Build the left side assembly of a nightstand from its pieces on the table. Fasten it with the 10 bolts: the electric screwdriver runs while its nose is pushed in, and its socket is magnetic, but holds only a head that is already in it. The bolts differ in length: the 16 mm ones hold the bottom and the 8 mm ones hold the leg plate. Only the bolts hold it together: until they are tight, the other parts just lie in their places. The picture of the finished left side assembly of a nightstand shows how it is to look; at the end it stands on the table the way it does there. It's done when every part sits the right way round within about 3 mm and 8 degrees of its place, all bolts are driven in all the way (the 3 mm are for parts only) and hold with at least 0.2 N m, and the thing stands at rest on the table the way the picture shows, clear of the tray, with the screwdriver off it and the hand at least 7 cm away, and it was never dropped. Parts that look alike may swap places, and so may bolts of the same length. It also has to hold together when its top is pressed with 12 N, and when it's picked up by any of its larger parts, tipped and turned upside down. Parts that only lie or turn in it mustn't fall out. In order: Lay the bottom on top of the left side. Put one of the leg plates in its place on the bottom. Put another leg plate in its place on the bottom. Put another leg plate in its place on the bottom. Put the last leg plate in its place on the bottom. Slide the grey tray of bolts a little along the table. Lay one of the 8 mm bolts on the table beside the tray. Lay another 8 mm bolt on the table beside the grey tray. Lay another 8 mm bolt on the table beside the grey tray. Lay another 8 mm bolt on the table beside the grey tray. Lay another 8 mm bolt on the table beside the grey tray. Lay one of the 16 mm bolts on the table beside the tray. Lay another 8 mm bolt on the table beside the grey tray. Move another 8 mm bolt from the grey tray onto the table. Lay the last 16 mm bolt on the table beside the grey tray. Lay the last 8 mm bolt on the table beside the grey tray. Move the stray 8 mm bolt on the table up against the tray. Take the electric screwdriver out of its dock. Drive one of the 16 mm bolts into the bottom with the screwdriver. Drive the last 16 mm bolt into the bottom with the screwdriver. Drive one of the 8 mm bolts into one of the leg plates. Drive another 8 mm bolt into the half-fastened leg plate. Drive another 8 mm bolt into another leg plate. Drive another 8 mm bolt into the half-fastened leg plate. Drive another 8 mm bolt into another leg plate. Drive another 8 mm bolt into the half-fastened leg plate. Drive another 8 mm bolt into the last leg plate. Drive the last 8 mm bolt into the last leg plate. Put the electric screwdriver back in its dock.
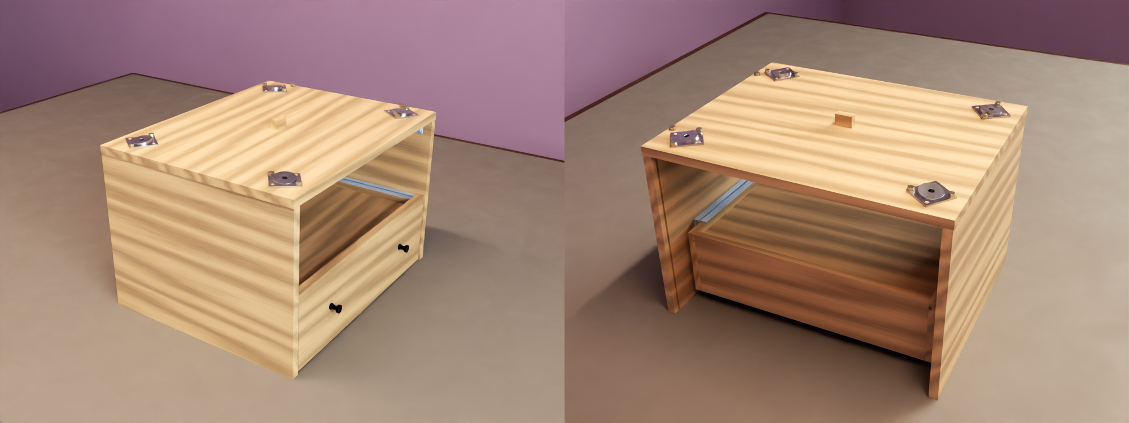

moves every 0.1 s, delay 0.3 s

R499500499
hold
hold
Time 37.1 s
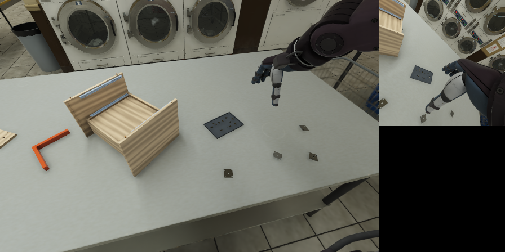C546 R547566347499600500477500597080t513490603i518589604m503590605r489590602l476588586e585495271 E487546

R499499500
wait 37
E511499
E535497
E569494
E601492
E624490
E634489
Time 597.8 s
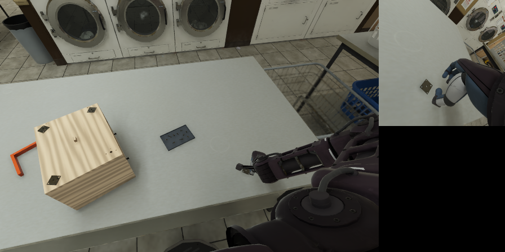C551 R562666334500600501532499595018t514518590i514561592m505537562r492534555l482533550e593568300 E474551

Rt498488500i501509499
hold
Rt499497500
hold
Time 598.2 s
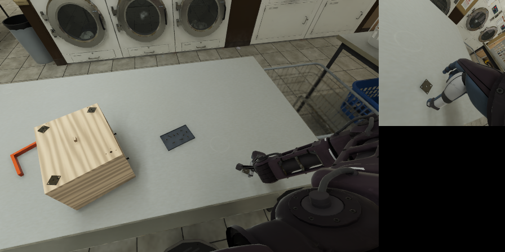C551 R562666334500600501532499595053t515495604i512586604m505537562r492534555l482533550e593568300 E474551

hold
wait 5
Re503503494
Re505505491
Re505505490
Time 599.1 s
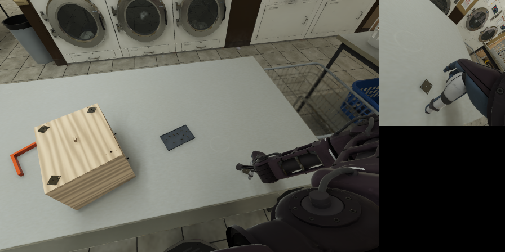C551 R562666334500600501532499595061t513489603i513589604m505537562r492534555l482533550e593568300 E474551

Re504505491
Re504505491
Re504506491
Re504506490
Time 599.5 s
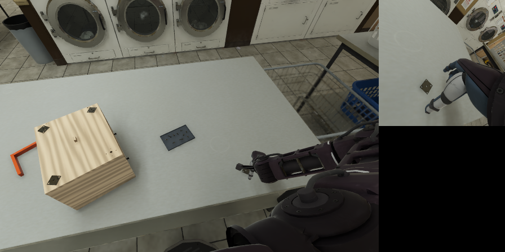C551 R562667334500600501532499595061t513489603i513589604m505537562r492534555l482533550e594570297 E474551

Re504506490
Re504507489
Re504508488
Re503508487
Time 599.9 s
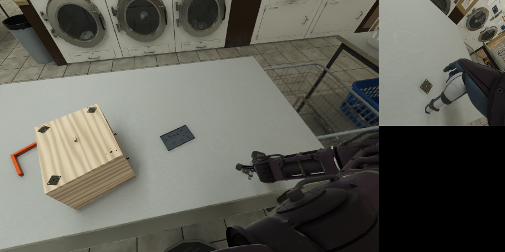C551 R562667334500600501532499595061t513489603i513589604m505537562r492534555l482533550e596572293 E474551

Re503508487
hold
hold
hold
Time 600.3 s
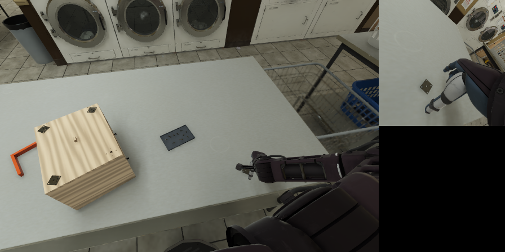C551 R562667334500600501532499595061t513489603i513589604m505537562r492534555l482533550e598575288 E474551

hold
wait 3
R501500495495497499500t500516502i500483502
R504501485486489497500t500517502i500482502
R506502476479483496500t500514501i500485501
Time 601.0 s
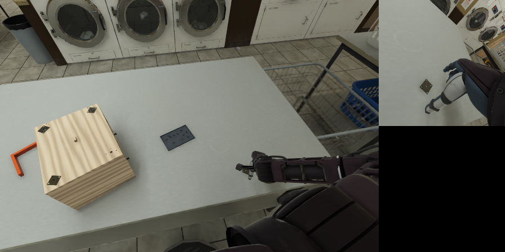C551 R562667334500600501532499595061t513489603i513589604m505537562r492534555l482533550e598576286 E474551

R508502473476481495500t500510500i500489500
R507503473476481495500t500511500i500489500
R505503476476481496500t500502500i500498500
R502503478478479499500t500513498i501488498m500500499r500500499l500500499
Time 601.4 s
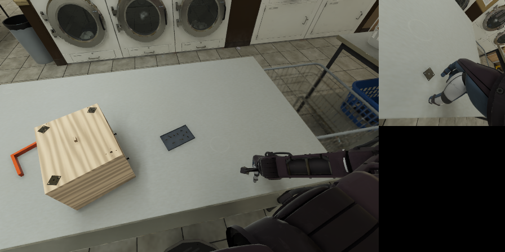C551 R564667326506598480516519597035t513506605i513571606m505537562r492534555l482533550e599571288 E474551

R499502480482477506500t502526493i503476493m500500497r500500498l501500498
R496502483485476512500t503536487i505467486r500500497
R494503487486475514500t499495501i498508502m500500501r500500501l500500501
R492503492489475515500i497519506
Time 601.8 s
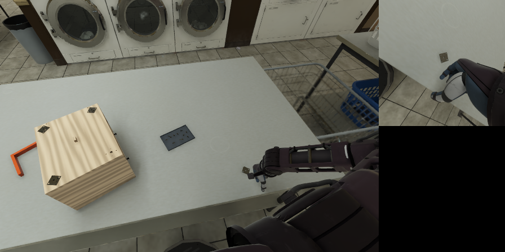C551 R567669314519587454489549587017t513518604i513558605m505537562r492534555l482533550e599568290 E474551

R489502498495476516500i498517505
R489502504502478518500
R490502511506478520500
R492502518511479519500
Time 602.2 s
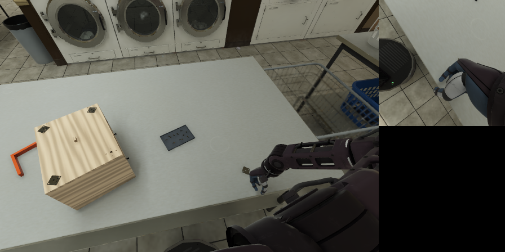C551 R565670309520582446451556566012t513522604i513557605m506537562r492534555l482533550e598568291 E474551

R494502525516481517500
R497502531521484513500
R499502536525486511500
R501504534524489508500
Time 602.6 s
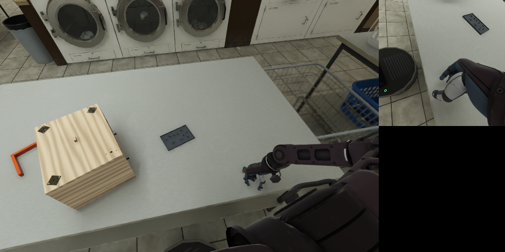C551 R561671316511591461420532551018t512518604i513561605m506537562r492534555l482533550e598570291 E474551

R502509525518492505500
R501509514511495503500
R500505506
R499501501
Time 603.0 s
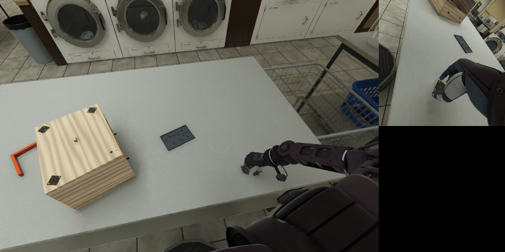C551 R561673331502600493409505541018t512518604i513561605m506537562r492534555l482533550e597577287 E474551

hold
hold
hold
hold
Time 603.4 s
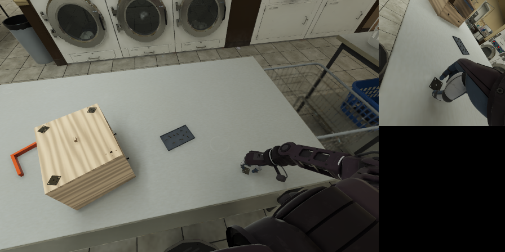C551 R561675333500600499408500538018t512518604i513561605m506537562r492534555l482533550e596582284 E474551

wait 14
R499501500
R500503501500499500500
R500504502
R500503501
R499503500
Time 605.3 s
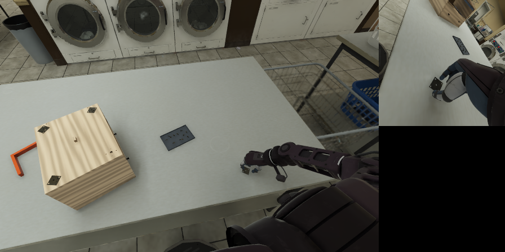C551 R561675333500600499408500538018t512518604i513561605m506537562r492534555l482533550e596582284 E474551

R499502500
R499502500
R499502500
R499503500
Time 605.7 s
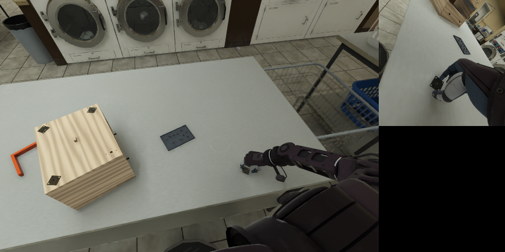C551 R562677334500600499407500538018t512518604i513561605m506537562r492534555l482533550e595584284 E474551

R499503499
R500502499
hold
R499500500i500498500
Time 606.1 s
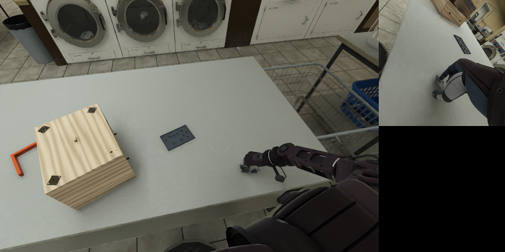C551 R561678334500600499407500538018t512518604i513561605m506537562r492534555l482533550e594586284 E474551

hold
hold
R500500499
hold
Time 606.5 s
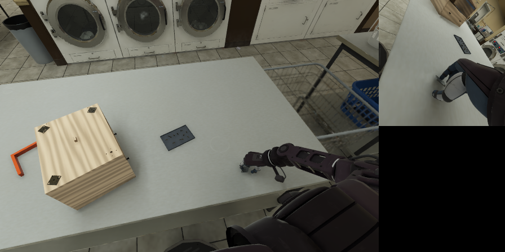C551 R561678334500600499407500538018t512518604i513561606m506537562r492534555l482533550e594586284 E474551

Ri500498499
hold
Rt500501500i500497499
R499499500t501506499i501494499m500500499r500500499l500500499
R499499501t501507499i501493499m500500497r500500497l501500498
hold
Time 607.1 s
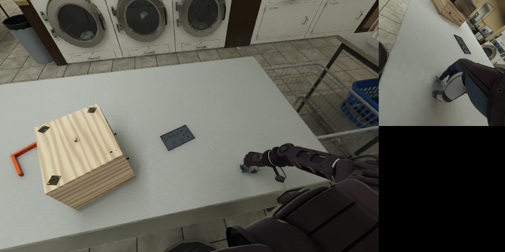C551 R562678334500600499407500538017t512518604i513560605m506537562r492534555l482533550e594586284 E474551

R498500500t500504500i500495500m500500497l501500498
R497499500t500505499i500495499m500500497r500500498l500500498
R497499500t500503500r500500498l500500498
Rt500504499i500496499m500500498r500500498l500500498
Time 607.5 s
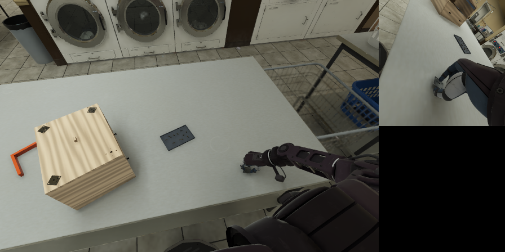C551 R562678334500600499407500538008t513524603i513554604m506537559r492534553l483533548e594586284 E474551

R498500500t500504499i500496499m500500498r500501498
R497500500t500504499m500500498l500501498
R497499501i500497500r500501498
Rt500503500i500497500m500501498
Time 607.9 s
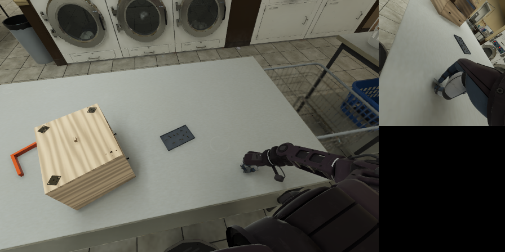C551 R561678334500600499407500538002t513528603i513549603m506537556r492534551l483533546e594586284 E474551

R498500500i500497500l500501499
R498500500t500504499i500496499r499501499
R497500500i501495499
R497500500t501505499l500501499
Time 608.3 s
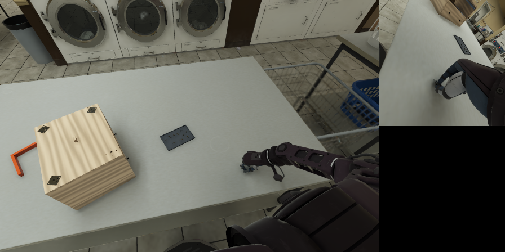C551 R560678335500600499407500538000t513531603i514547603m506537554r492535548l482534544e594586285 E474551

R497499500r500501499
R497499500
R497500500t500505499i500495499
R497500501
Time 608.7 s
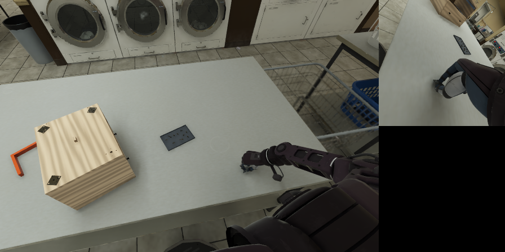C551 R560678335500600499407500538000t513532603i514545604m506538553r491535548l482535543e594586285 E474551

Ri501494498
Rt501506498
Rt501507498
hold
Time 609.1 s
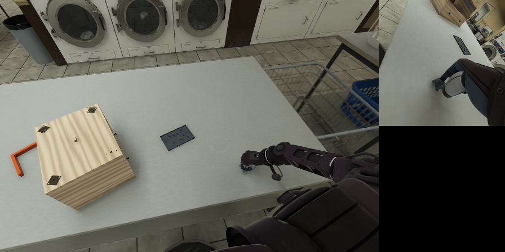C551 R559678335500600499407500538000t513532603i514545604m506538553r492536547l482535543e593586285 E474551

hold
Ri501494498
hold
hold
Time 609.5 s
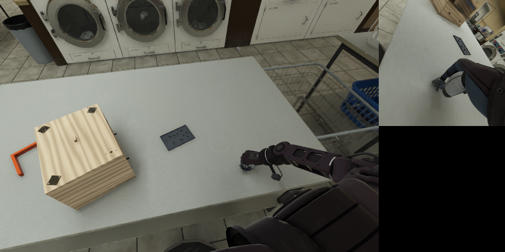C551 R559678335500600499407500538000t513533603i514545604m506538553r492536547l482535543e593586285 E474551

Rt501506498
R499500500500499499500
R499498500500498498500
R499497500500495495500
R500498500499491490500i501493497
R501499500498488487500
R501500500498488486500
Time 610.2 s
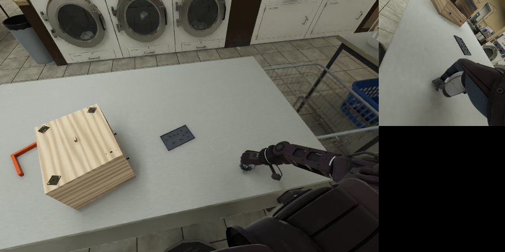C551 R559677335501600499407501536000t513533603i514545604m506538553r492536547l482535543e594585286 E474551

R501500499498488486500
R502500499498488486500
R502500499498488486500
R501500499498488486500
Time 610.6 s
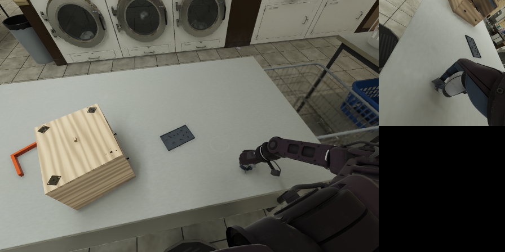C551 R560677335518598499404518522000t513533603i514545604m506538553r492536547l482535543e592582291 E474551

R500500499498487486500
R500501499499487486500
R501501499499489487500
R501502499499492491500
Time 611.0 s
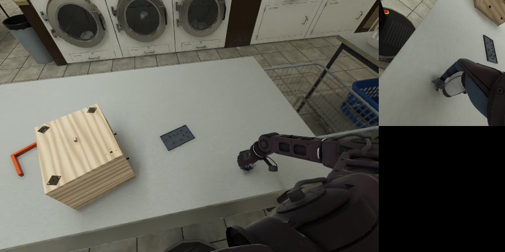C551 R562677335537593501407537504000t513533603i514545604m506538553r492536547l482535543e590581295 E474551

R500502499499496495500
R500501499500498497500
Ri501494498
hold
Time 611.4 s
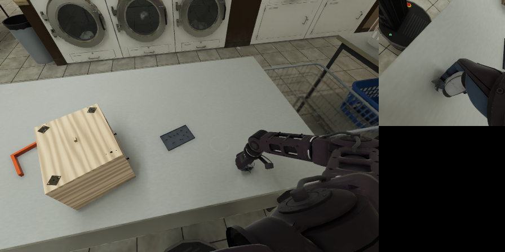C551 R563678335552585507416553489000t513533603i514545604m506538553r492536547l482535543e587583297 E474551

hold
hold
Rt501505499i501494498
R498501499t500502499i500498499
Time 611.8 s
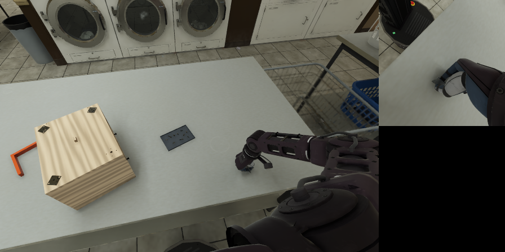C551 R564678335554584508417555488000t513533603i514545604m506538553r492536547l482535543e587584298 E474551

R497501498t500499500i500501500
R493500498t500498500i500503500
R489499498t501500500i500501500
R487498498t500499500i499503501
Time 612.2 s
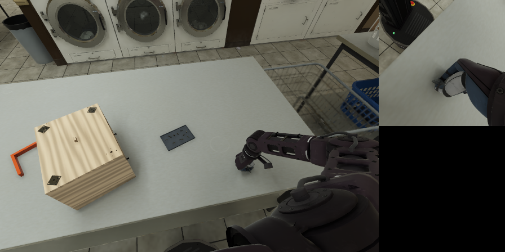C551 R563678335554584508417555488000t513532604i514545604m506538553r492536547l482535543e587584298 E474551

R487495498t500493500i499509501m500500501r500499501l500499501
R490488498t500489501i499516501m500500503
R494481499i499512500m500499503r500498505l500498504
R496485499t500494500m500499506r500499503l500499503
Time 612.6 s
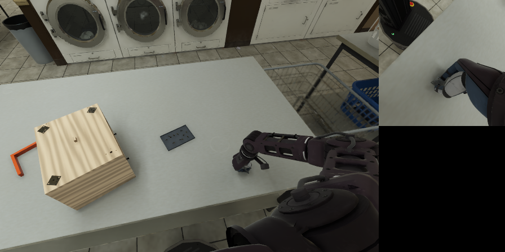C551 R560678334554584508417555488000t513530604i514546604m506538553r492536547l482535543e586584298 E474551

Rt499497500i500501500m499499506r500498503l501499505
R499499499r500500504
Rm500500503r500500504l501500503
hold
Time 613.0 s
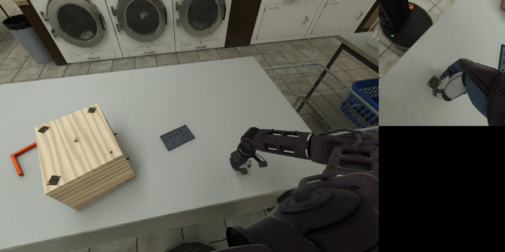C551 R557672334554584508417555488016t513520604i513560605m506537557r492534551l482533546e587582298 E474551

Rl500500501
Ri500501500r500500501
Rt500495501i499507501
Rt500485501i499516501
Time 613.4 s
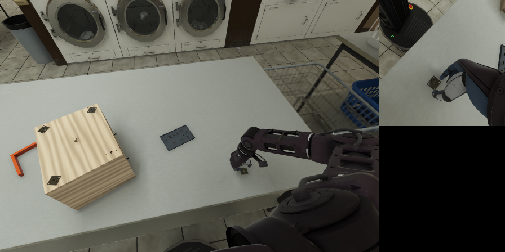C551 R557672334554584508417555488018t512518604i513561605m506536562r492534555l482533550e588581298 E474551

Rt500477500i500523499
Rt501477498i501520498
hold
Rt500493498
hold
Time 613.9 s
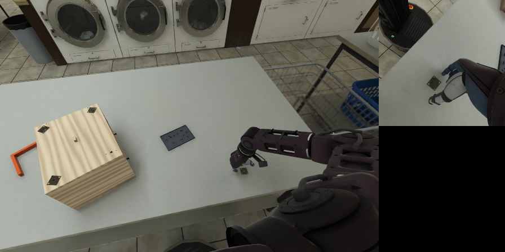C551 R557672334554584508417555488046t512500606i512581606m506536562r492534556l482533550e588581298 E474551

hold
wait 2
R499499500501505502500t500508501i500493501
R500500501503515505500t500513497i499489497
R502500501506524508500t500515490i500486490
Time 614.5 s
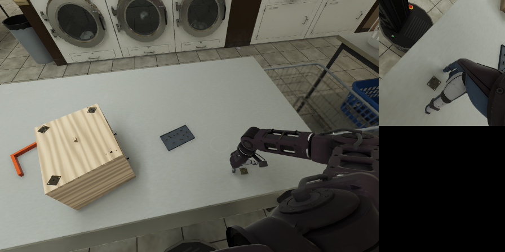C551 R557672334554584508417555488060t513489603i513589604m506536562r492534556l482533550e588581298 E474551

R502500501507528509500t500512487i500488487
R502500500507528510500t500510490i500490490
R501501500508529510500t501511495i501490496
R501501500508528509500t501511498i501490499
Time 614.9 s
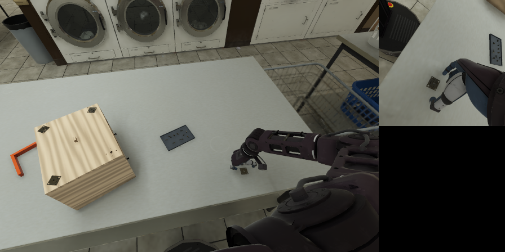C551 R557672334548588500413548512037t513505598i513573598m506536562r492534556l482533550e590580297 E474551

R502501499507528509500t501505499i501495500
R502501499507528510500i501495500
R502501499507529510500
R501502499507529510500t500501500
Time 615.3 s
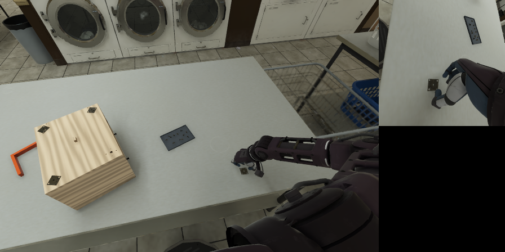C551 R557673334534594493421532551018t514517591i514560592m506536562r492534556l482533550e594578293 E474551

R502502499507528509500t500503500i500499500
R502502499507528509500t500504500
R502501500508529509500i500496499r500500499
R502503499507527508500t500506498i501492497m500500498r500500498l500500498
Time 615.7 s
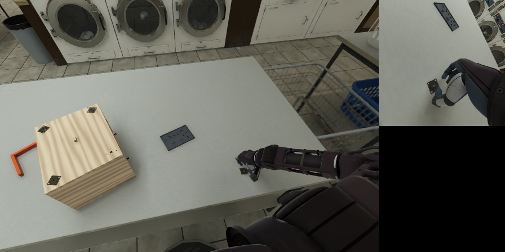C551 R557674334516598492445516582015t514518590i515557592m506536562r492534556l482533550e597579286 E474551

R502507499505519506500t500500501i500501500m499500500r500500501l500499500
R501509500503511503500t500499500m500500501r500500501l500500501
R499506500502505501500t500498501l500500501
hold
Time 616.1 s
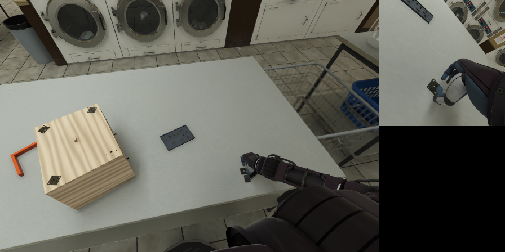C551 R558675335501600498479502598007t514524589i515552590m506536561r492534554l482533549e597589272 E474551

hold
R499499500500500500500
hold
hold
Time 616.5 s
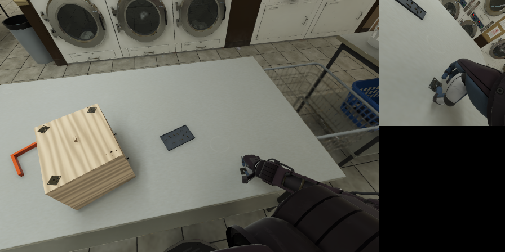C551 R558677335499600500486500599012t514522591i514557591m506536563r492534556l482533550e594594267 E474551

R499500500
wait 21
R499502500
R499505499500501500500
R498506499
R498506499500501500500
R498505499
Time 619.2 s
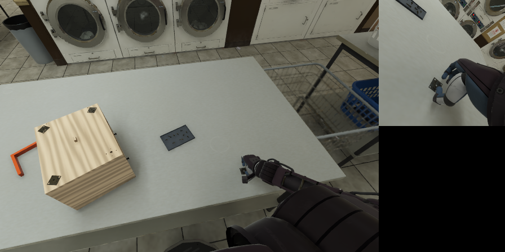C551 R558677335499600500486500599012t514522591i514557591m506536563r492534556l482533550e594594267 E474551

R499504499
R499503500
R499503500
R500503500
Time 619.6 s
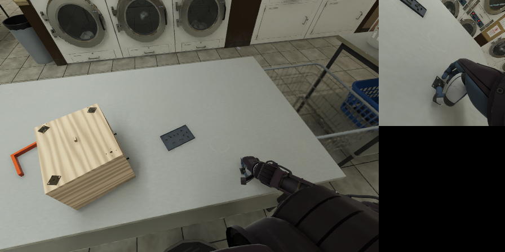C551 R558680334499600500488500599012t514522591i514557591m506536563r492534556l482533550e593597266 E474551

R500503500
R500502500
R499502500
R500503500
